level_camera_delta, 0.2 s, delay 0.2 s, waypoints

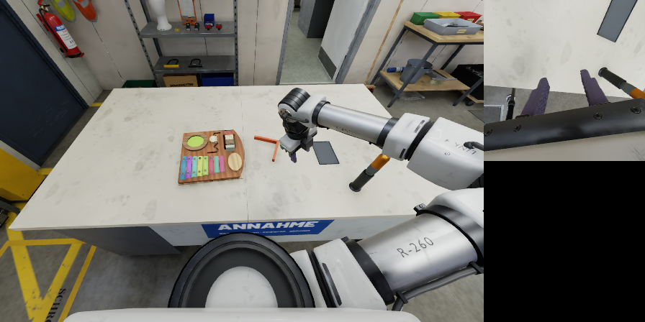R 203 475 404, 32 94 10, 76 -32 56, 51. Base. Head 0 52. Camera 682, 0 79 62, 100 0 0

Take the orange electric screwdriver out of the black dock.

R560484496504534507500 B500499500 E495500
